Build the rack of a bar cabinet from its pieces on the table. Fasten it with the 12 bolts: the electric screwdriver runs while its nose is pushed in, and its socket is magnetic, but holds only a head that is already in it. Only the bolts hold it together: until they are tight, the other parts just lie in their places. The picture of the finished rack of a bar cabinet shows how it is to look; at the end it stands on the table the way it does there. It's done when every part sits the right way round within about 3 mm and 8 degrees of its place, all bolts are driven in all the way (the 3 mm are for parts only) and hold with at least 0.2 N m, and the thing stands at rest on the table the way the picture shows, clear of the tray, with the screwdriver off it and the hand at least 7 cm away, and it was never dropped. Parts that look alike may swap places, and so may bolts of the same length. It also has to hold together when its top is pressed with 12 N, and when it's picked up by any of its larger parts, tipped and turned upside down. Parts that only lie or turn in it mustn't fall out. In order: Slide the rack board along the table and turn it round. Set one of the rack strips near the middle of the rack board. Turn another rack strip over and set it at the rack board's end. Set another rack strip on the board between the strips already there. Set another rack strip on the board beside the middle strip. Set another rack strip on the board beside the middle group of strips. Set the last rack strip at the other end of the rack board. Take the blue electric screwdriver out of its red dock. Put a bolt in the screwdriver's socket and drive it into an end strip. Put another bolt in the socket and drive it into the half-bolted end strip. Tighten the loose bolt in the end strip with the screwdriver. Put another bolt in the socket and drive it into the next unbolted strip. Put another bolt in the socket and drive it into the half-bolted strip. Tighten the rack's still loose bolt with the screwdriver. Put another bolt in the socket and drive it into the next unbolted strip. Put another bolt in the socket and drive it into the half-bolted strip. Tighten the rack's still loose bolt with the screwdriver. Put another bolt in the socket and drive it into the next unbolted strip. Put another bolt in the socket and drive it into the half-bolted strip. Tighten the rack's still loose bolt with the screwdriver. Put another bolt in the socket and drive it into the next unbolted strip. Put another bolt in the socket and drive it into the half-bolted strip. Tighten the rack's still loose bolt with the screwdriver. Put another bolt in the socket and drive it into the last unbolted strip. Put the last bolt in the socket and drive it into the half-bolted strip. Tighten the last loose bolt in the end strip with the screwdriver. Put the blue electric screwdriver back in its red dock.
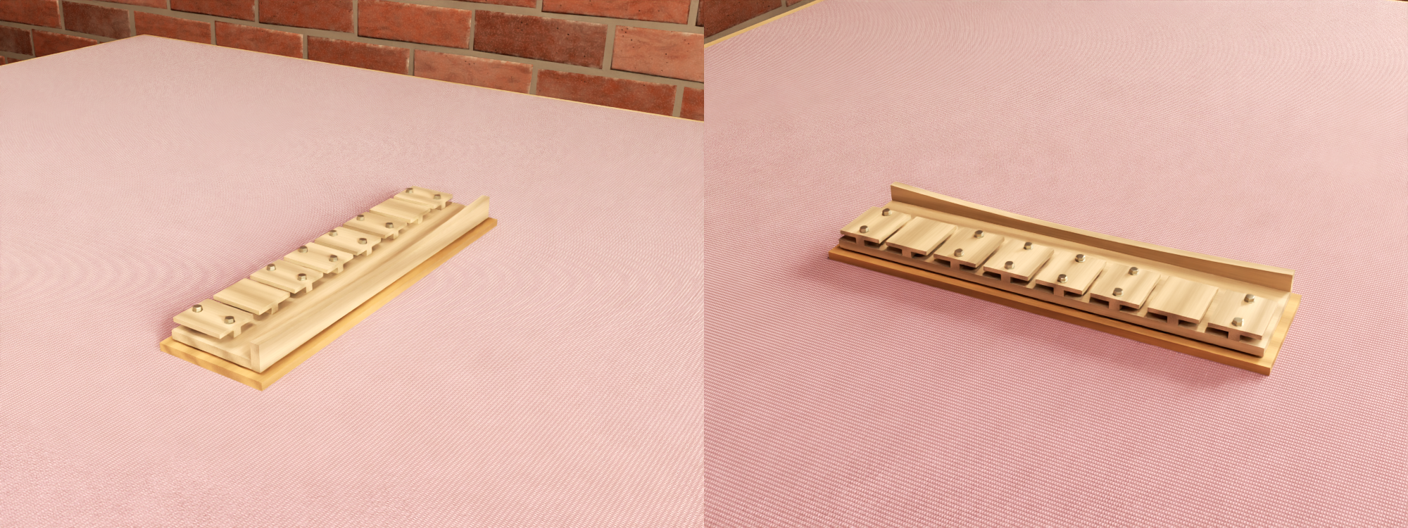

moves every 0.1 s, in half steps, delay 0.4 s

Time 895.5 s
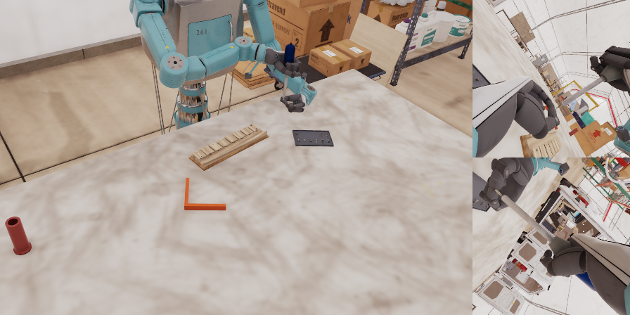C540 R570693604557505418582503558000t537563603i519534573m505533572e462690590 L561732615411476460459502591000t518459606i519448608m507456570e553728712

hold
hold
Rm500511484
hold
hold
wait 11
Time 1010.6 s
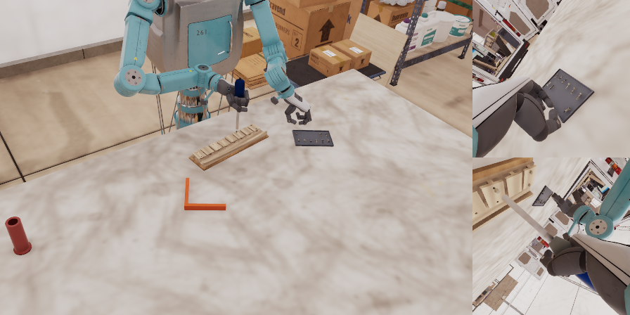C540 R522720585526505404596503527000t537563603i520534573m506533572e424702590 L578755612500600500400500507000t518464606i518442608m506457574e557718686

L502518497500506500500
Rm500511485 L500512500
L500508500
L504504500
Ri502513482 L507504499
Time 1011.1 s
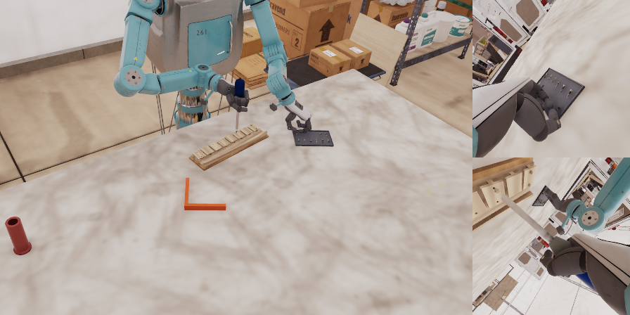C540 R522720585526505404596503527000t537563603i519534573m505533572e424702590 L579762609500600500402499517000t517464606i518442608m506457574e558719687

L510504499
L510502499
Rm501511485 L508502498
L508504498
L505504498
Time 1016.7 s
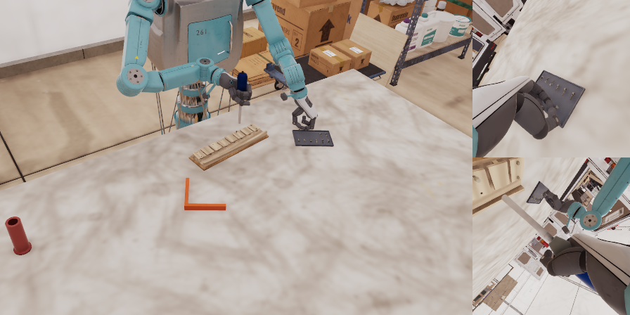C540 R525712586527505404596503527000t537563603i520534573m506533572e427701589 L581756609474596503409474533000t518460606i519447608m506456569e564716688

R536450522503498499500 L492462507460524560500
R542458528e558488502 L490464506455516557500
R544464531500496500500m500511485 L489464508449510554500i500502499
R547468535500496500500 L486464508445500550500
R549470536501496498500i502513482 L483468509443490546500
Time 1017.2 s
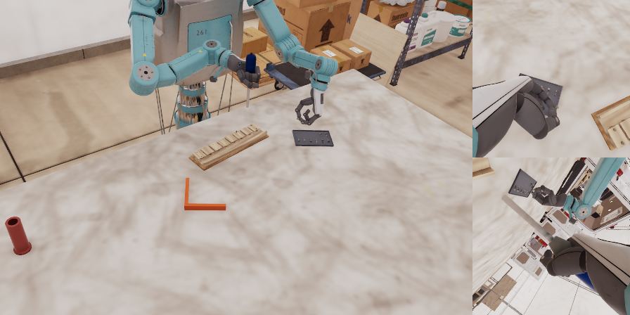C540 R532696590527505404596503527000t537563603i520534573m505533572e437697587 L577745610427569502449444565000t518460606i519447608m506456569e571713690

R550470537501496498500 L477474512441482540500e453546552
R550470537501494498500e560484515 L471482516441472536500e446548568
R551470535 L465490517445464533500e428550577
R550472534502496501500 L456496517449458531500e411544570
R543476530502496501500 L456504517457456524500e405534560
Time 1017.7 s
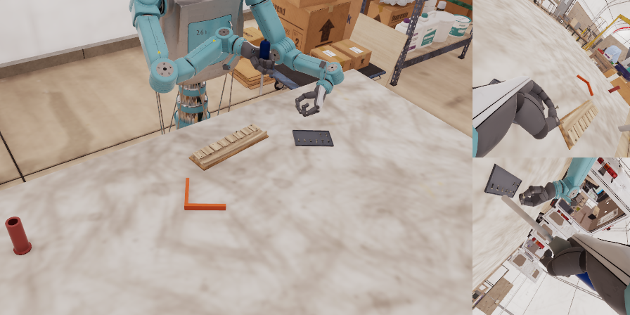C540 R544688599530505405595502530000t537563603i519534573m505533572e453695590 L573734611406525479471467590000t518460606i519447608m506456569e565719696

R535480528501494498500 L462508515466460520500i500501499e412522543
R523486520m501511485 L471508511478472515500e436514529
R517490511 L481504505488482509500e463506518
L490502501
L495500502497498501500
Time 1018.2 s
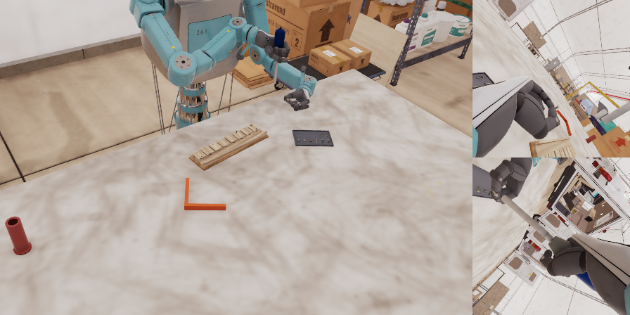C540 R557681608533505406594502533000t537563603i519534573m505533572e468691595 L564731614418485445445498583000t518460606i519448608m506456569e546730714

hold
L500500500500500500500
hold
R499498502502500501500m500511485
hold
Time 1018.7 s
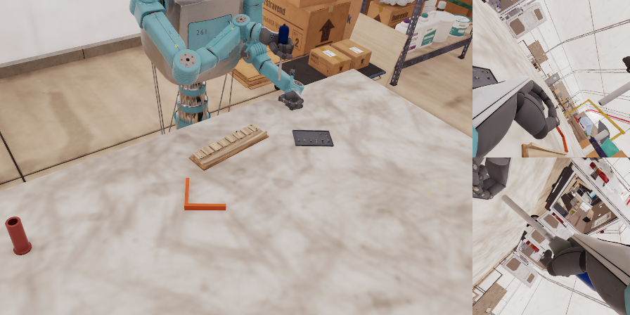C540 R560679610535504406594501535000t537563603i519534573m506533572e472690597 L561732615426476437435502576000t518460606i519448607m506456569e537732718

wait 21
Ri503512482
hold
hold
hold
hold
hold
hold
hold
hold
hold
hold
hold
hold
hold
hold
hold
hold
hold
hold
hold
hold
Ri502513482m499511485
hold
hold
hold
Rm500511485
hold
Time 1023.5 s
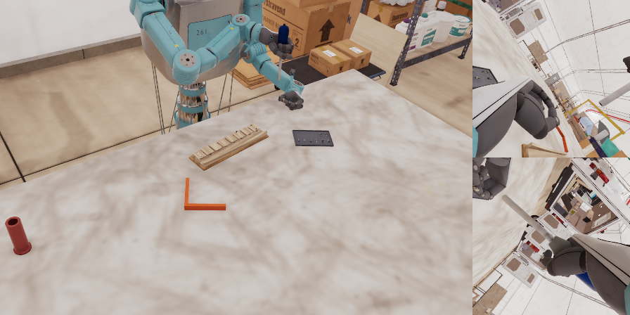C540 R560679610535505406594501535000t537563603i520534573m505533572e472690597 L561732615426476437435502576000t518460606i519448607m506456569e537732718

hold
R502500497m501511485
R504504493 Le510500506
R509510489502498501500 L498500499500502500500
R512518486502496501500 L500500500500504500500e519498506
R517524482502494501500 L500500500500504500500
R522528480502494501500 L500502500500504500500e520496504
R523530479502494501500 L497502501500506500500
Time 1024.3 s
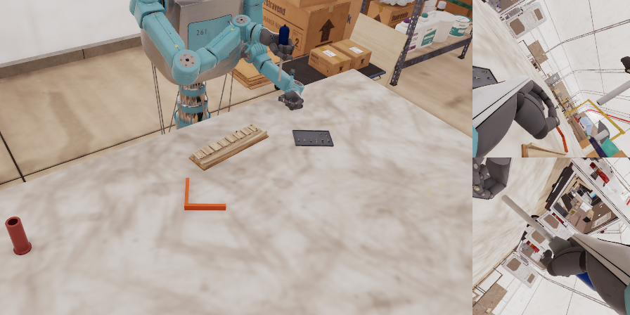C540 R560680609535505406594501535000t537563603i519534573m506533572e472690597 L561732615426476438435502576000t518460606i519448607m506456569e537732718

R520528481 L499500502e520496504
R512524486503496499500 L500500500500504500500
R508520493 Le516498504
R505518496
R501512498500498500500
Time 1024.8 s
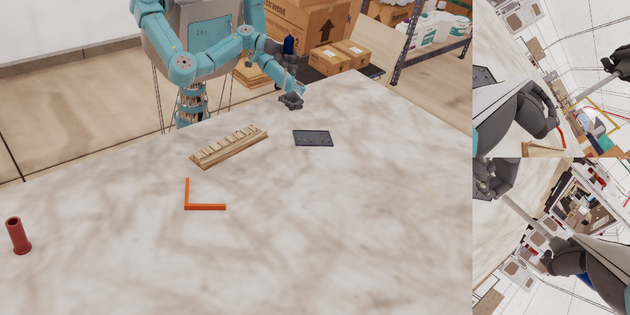C540 R566687604539505408592502539000t537563603i519534573m506533572e469691596 L561732615423476441439502579000t518460606i519448607m506456569e542731720

R498508499
R499504502
hold
hold
R500500500
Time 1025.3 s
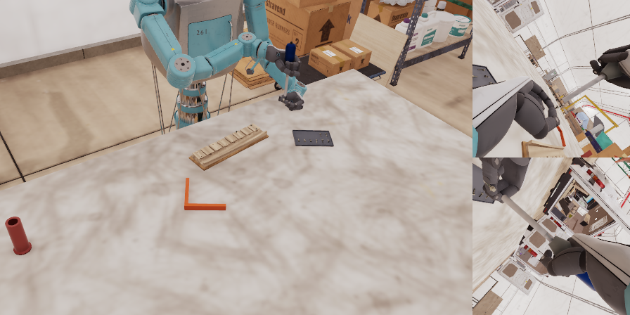C540 R567692603541505409591501541000t537563603i519534573m506533572e468693596 L561732615422476442440502580000t518460606i519448607m506456569e545730721

Rm500511485
hold
hold
hold
hold
hold
hold
hold
hold
hold
hold
hold
Ri503512482
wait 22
Ri502513482m499511484
hold
hold
hold
hold
Rm500511485
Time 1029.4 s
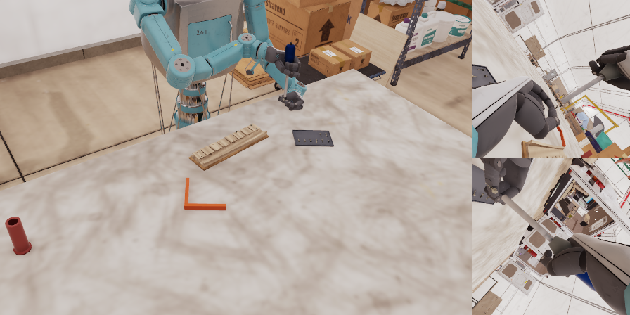C540 R568692603541505409591501541000t537563603i520534573m505533572e467694596 L561732615422476442440502580000t518460606i519448607m506456569e545730721

hold
hold
Rm501511485
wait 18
Rm500511484
hold
hold
L502498501
L506496501500502500500
Ri503512482 L506494501500504500500
L504492500
L502494501
L502494501
hold
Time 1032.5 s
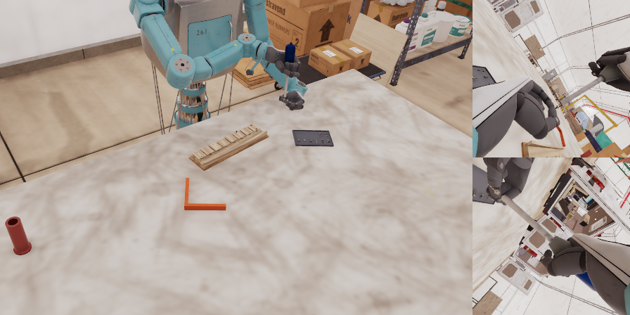C540 R568692603541505409591501541000t537563603i519534573m505533572e467694596 L561731615422476443440502580000t518460606i519448607m506456569e546730721

L500498500
L498496499
hold
L499498502
L499498502
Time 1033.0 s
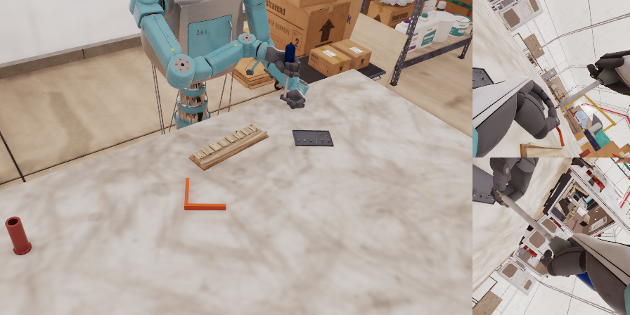C540 R568692603541505409591501541000t537563603i520534573m506533572e467694596 L562730616421476443441502581000t518460606i519448607m506456569e547730721

L500496500
hold
L500498500
hold
hold
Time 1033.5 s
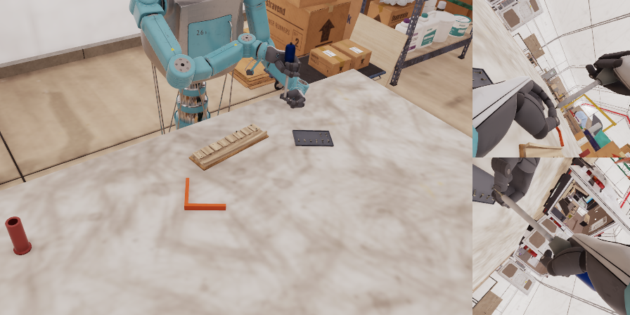C540 R568692603541505409591501541000t537563603i520534573m506533572e467694596 L562729616421476443441502581000t518460606i519448607m506456569e547730721

hold
L500502500
L500506500
L499510502
L499512502
L500512500
Rm499511485 L500508500
L500506500i500501500
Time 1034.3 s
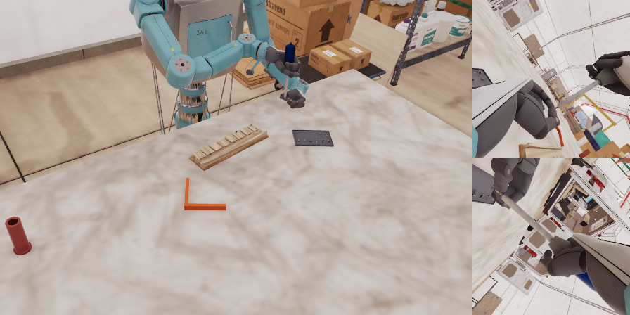C540 R568692603541505409591501541000t537563603i520534573m506533572e467694596 L562729615421476443441502581000t518460606i519447608m506456569e547730721

hold
Ri502513482m500511485
hold
hold
hold
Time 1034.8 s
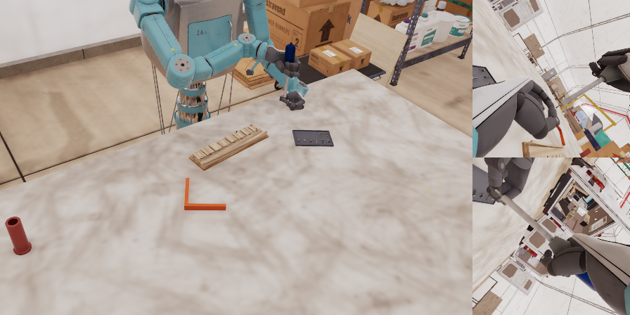C540 R568692603541505409591501541000t537563603i520534573m505533572e467694596 L562732616421476443441502581000t518460606i519448607m506456569e546730720

hold
hold
hold
hold
Rm501511485
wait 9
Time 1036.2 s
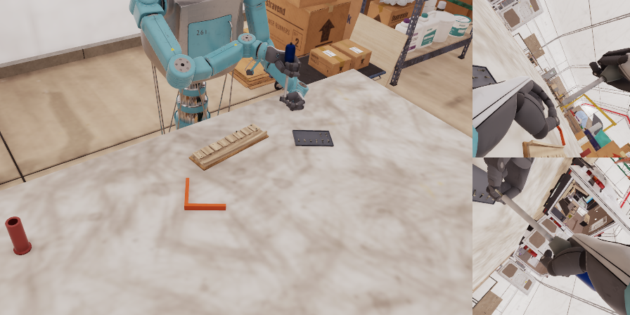C540 R568692603541505409591501541000t537563603i519534573m506533572e467694596 L562732616421476443441502581000t518460606i519448608m506456569e546730720

Rm500511485
hold
hold
hold
hold
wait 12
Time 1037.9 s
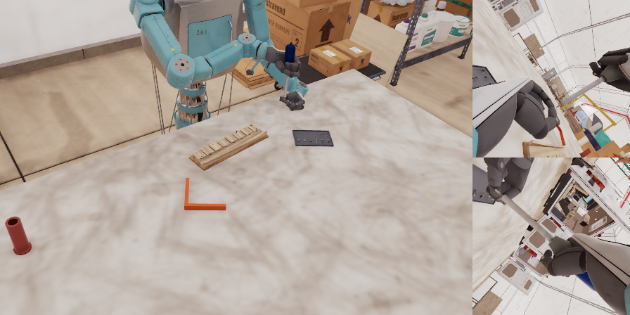C540 R568692603541505409591501541000t537563603i519534573m506533572e467694596 L562732616421476443441502581000t518460606i519448608m506456569e546730720

hold
Ri503512482
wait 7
Rm499511485
hold
hold
hold
hold
R498498499m500511485 L502500501t500497498i500503498m500500501
R497496498 L504502505t501492496i502507496m500501500
